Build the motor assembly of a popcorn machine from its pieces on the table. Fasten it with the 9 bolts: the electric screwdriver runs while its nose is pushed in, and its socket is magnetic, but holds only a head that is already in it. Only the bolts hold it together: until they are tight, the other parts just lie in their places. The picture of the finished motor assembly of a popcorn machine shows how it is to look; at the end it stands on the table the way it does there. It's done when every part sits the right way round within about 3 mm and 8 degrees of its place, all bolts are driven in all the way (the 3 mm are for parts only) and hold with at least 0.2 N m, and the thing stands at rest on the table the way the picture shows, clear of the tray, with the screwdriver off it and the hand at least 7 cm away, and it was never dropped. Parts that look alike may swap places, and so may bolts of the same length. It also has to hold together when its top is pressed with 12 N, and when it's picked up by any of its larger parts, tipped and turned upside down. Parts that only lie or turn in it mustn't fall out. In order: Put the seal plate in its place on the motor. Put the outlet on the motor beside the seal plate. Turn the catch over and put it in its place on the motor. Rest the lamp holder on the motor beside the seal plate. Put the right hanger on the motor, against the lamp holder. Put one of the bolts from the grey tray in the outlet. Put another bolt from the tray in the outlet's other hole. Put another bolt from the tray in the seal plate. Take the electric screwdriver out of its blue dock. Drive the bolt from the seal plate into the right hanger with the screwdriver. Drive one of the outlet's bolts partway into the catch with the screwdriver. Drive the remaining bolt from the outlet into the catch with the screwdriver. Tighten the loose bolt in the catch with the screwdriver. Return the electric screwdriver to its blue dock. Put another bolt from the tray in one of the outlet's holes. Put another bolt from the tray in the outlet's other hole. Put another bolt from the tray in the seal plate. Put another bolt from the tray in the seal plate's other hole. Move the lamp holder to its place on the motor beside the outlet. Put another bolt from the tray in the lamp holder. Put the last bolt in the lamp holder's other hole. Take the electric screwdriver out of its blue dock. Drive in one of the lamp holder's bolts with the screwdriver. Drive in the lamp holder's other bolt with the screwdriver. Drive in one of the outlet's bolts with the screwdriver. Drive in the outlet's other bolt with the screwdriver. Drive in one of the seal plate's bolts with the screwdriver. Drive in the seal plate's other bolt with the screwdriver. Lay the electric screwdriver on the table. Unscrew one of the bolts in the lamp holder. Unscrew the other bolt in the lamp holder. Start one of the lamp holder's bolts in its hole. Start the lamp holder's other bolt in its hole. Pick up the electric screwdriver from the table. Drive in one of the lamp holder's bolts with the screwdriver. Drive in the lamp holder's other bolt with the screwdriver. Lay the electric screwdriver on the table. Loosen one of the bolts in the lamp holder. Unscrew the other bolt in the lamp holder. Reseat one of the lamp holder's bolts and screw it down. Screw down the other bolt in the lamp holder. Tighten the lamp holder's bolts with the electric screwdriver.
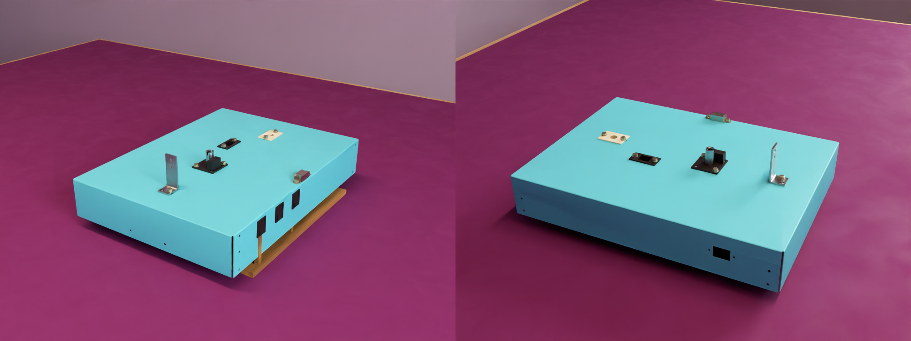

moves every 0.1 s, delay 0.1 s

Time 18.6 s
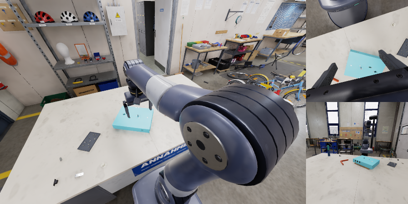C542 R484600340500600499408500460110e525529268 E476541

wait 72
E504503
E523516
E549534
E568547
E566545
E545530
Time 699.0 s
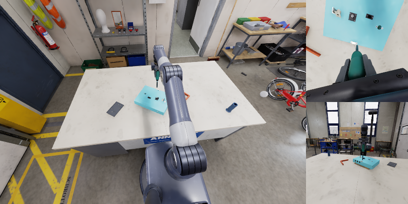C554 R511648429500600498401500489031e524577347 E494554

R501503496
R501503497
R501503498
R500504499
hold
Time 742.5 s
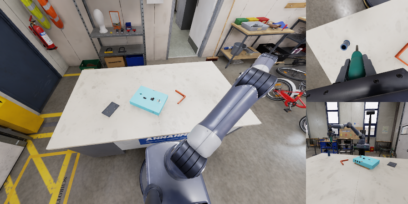C554 R651633378499600499401499488031e588561320 E494554

B500458500
B500470500
B500486500
hold
hold
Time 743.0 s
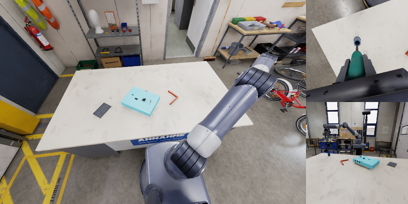C554 R650638377499600499401499489031e589566319 E494554

hold
hold
hold
hold
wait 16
R499503498
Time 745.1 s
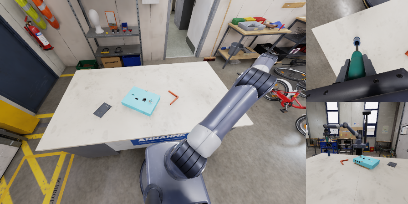C554 R651637376499600499401499489031e591565319 E494554

R499509497
R499511497
R498509498
R498505499
hold
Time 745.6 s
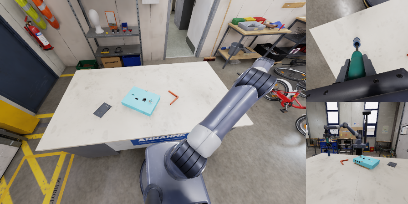C554 R651642376499600499401499489031e591565319 E494554

hold
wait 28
R500502499
R500508500
R500515500500499500500
R500522500
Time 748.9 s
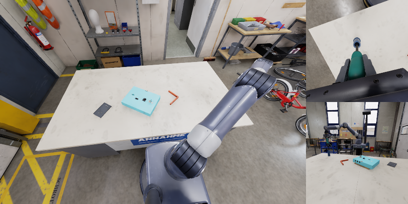C554 R651644376499600499401499489031e592566319 E494554

R501527500
R501529500
R500527500
R499524500
R499518499
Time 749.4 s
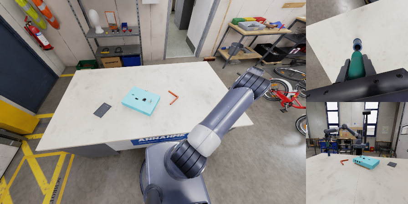C554 R652661376499600499401499488031e594574322 E494554

R499511498
R500505498
hold
hold
hold
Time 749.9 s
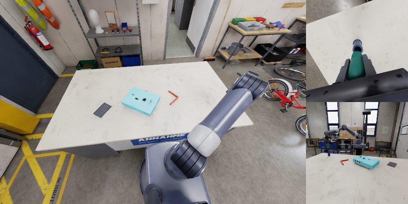C554 R652666376499600499401499488031e595575323 E494554

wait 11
R498499499
R497501498
R497503498
R498504499
R498504500
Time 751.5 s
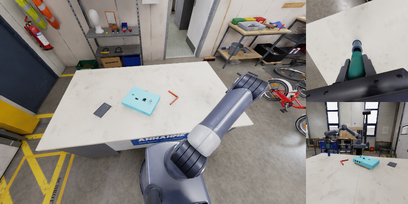C554 R651668376499600499401499488031e595575323 E494554

R499503499
R499503499
R499504499
R499504500
R500503500
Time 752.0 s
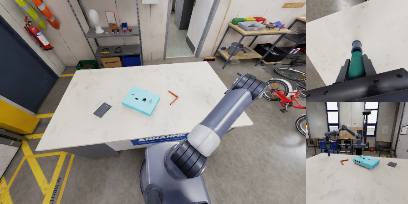C554 R651671376499600499401499488031e595577323 E494554

R500503499
R499503499
R498503499
R498502499
R499502498
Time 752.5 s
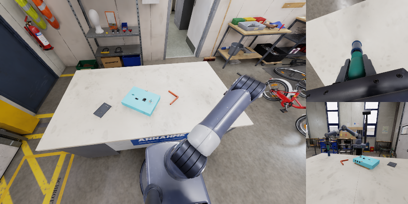C554 R651673376499600499401499488031e596578324 E494554

R499501499
R499501499
R499501499
R499502499
hold
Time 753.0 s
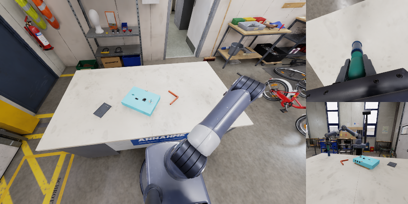C554 R651674376500600499401499488031e596578324 E494554

R499498499
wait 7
R498499500500500500527
hold
hold
hold
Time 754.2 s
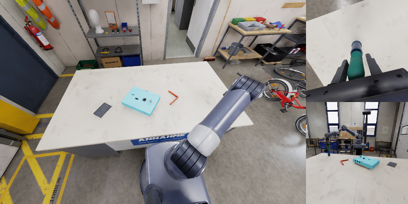C554 R651674376499600499401499488051e596578324 E494554

hold
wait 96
R500497499
R500488499
R500475499
R500463499
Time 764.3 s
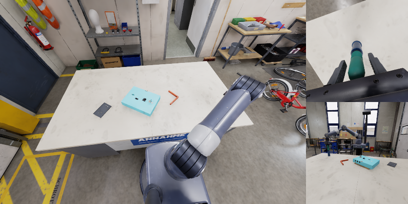C554 R651671376499600499401499488058e595576323 E494554

R500455499
R500449500
R496449501500500500496
R478460500497498500500
R460473497494495501494
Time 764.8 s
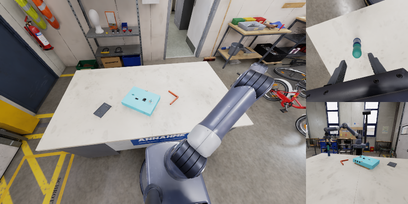C554 R650646376500600499401500488054e589564320 E494554

R450482496492494501500
R448487495491493500492
R447490497490492500500
R447492498490492499493
R449494497491491499500
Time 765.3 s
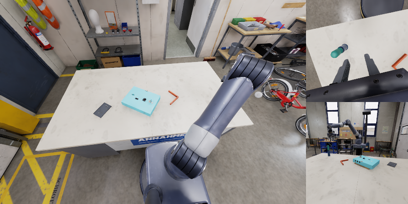C554 R622638375501598483403496475036e573551320 E494554

R448494496491490498494
R448496497490490497500
R450498499490489497496
R452500499490488496500
R451500498490488495500
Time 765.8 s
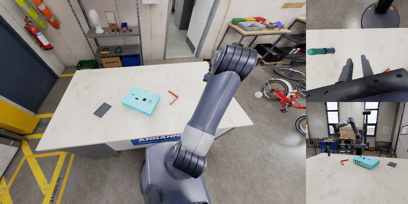C554 R595636374512593466410496457023e557545322 E494554

R451502498491487494500
R450503499491486494500
R451505500492486494500
R452507501492486493503
R453509500493486492500
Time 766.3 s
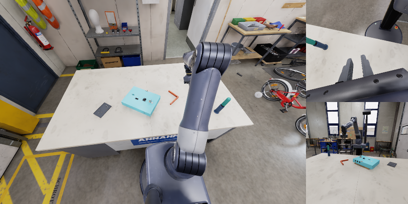C554 R570637373531585458422497437023e543545325 E494554

R453511500493485492500
R453513500493485491495
R455516501494485491500
R458518501495485491500
R459519501496486491500
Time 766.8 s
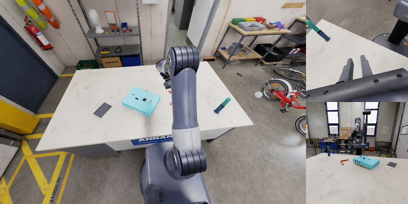C554 R542645374559570461445499416021e519553332 E494554

R459523501496486491500
R459528501496487492500
R462534501497488492500
R467538501498489492500
R474538501498491493500
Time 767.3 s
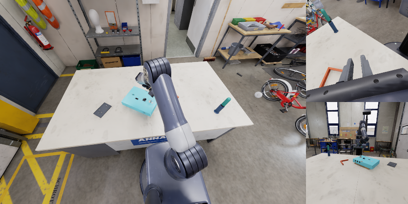C554 R522659375577557472466500406021e502566336 E494554

R479536500498492494500
R485532501498494496500
R489529501499496497500
R493523501500498498500
R496517501500499499500
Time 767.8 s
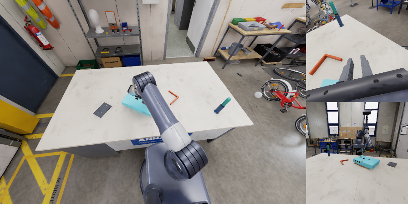C554 R510679376587547482479500402021e489589340 E494554

R499509500
R501502499500499500500
R501500499
hold
hold
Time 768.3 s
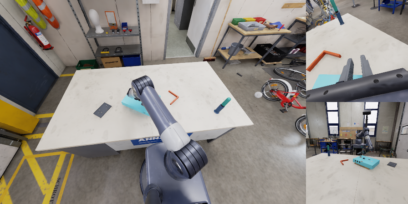C554 R509683376587546482480500402021e488591340 E494554

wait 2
B500501500
B500505500
B500512500
B500520500
B500527500
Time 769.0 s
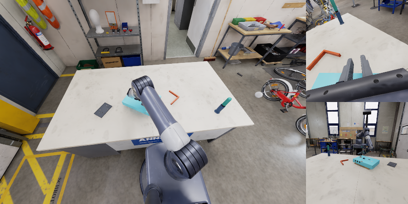C554 R507683376587546482480500402021e484591340 E494554

B499534499
B499540499
B500545500
B500552500
B499557499
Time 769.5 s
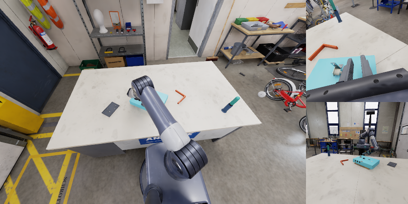C554 R503679377587546483481500402021e481588341 E494554

B499560499
B500564500
B500568500
B499569499
B499569499
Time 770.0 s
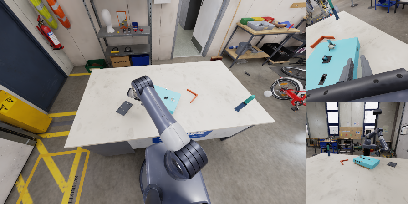C554 R501685373587546483481500402021e476593336 E494554

B499571500
B499570500
B499569499
B500568499
R501499499 B500565500
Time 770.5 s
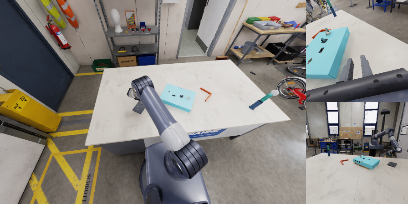C554 R503679374587546482480500402021e478587337 E494554

B499563500
B499557499
B500554499
B500549500
B499544500
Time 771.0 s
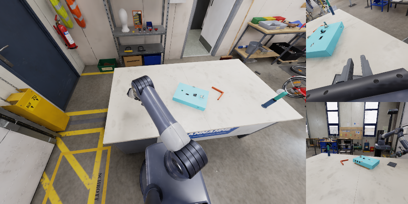C554 R502684374587546482480500402021e478592338 E494554

B499536500
B500530500
B500523500
B500516499
B500509500
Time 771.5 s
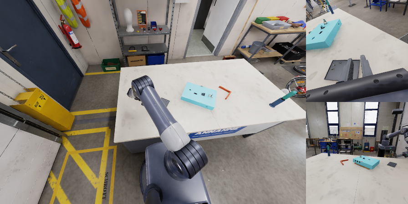C554 R511683376587546481478500402021e489592340 E494554

hold
hold
hold
hold
hold
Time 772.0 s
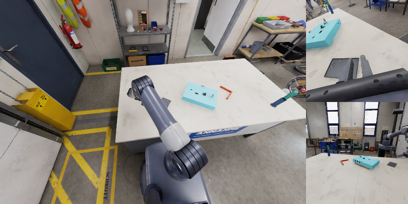C554 R510688378587546482479500402021e488597342 E494554

hold
hold
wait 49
R502501501
R506506506
R510512510
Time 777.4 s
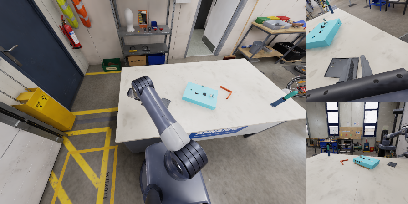C554 R511689379587546482479500402021e489597342 E494554

R512516514
R514519515
R516521514
R516521512
R513521507
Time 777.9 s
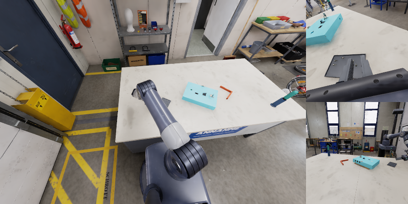C554 R519700387587546481479500402021e494610348 E494554

R511518503
R509515500
R506511499
R503505499
hold
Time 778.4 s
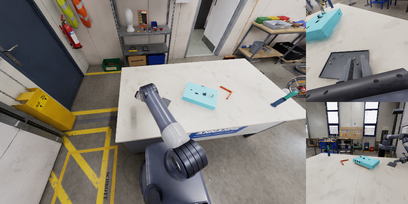C554 R522708388587546481479500402021e495616349 E494554

hold
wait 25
R501499499500500500490
R502500500
R503502500500499500500
R503503500
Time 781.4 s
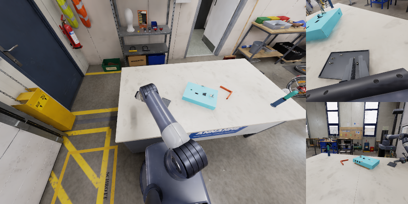C554 R523708388587546482480500402011e495616349 E494554

R502503500500499500500
R503502500
R503502499
R503502500500499500500
R503502500
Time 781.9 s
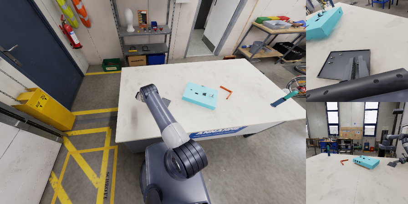C554 R524710388587546483481500402011e496618349 E494554

R503503500
R502504500500499501500
R501503499
R501501499
hold
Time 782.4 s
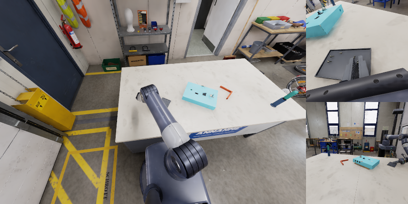C554 R524711388587546484482499402011e496618349 E494554

R501500500
R501501499
R501502499
R500502499
R501499499
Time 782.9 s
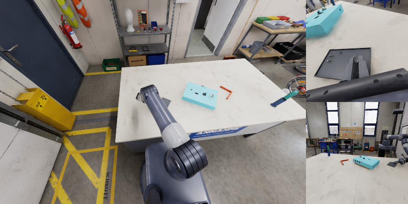C554 R524712388587546484482499402011e496619349 E494554

hold
hold
hold
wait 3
R500500499
hold
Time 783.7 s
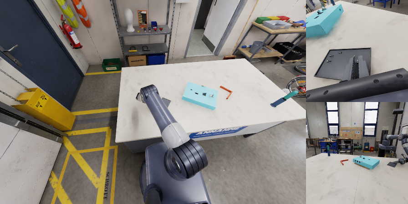C554 R524712388587546484482499402011e496619349 E494554

hold
hold
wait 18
R501500499501500500497
R501500499501500500504
R501500499500500500504
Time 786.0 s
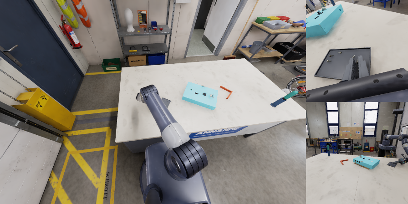C554 R524712388588546484482500402007e496619349 E494554

hold
hold
hold
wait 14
R502492500
R504482500501501501500
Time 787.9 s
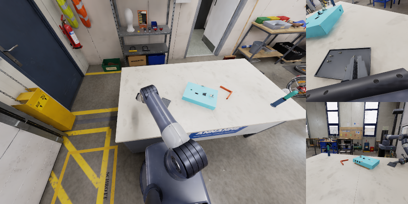C554 R524712388588546484483500402006e496618349 E494554

R509470501504505503500
R515464502508509504500
R523462505512514506500
R530465507514518508500
R535471509516520509500
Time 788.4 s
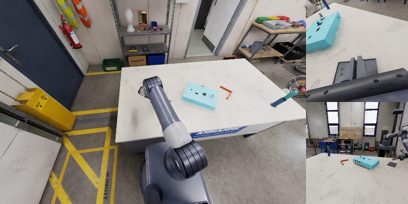C554 R532695390581555478466512407006e507596351 E494554

R536479509517519509500
R535484510517519509500
R534488510517520509500
R535492510517520509500
R537494511517520509500
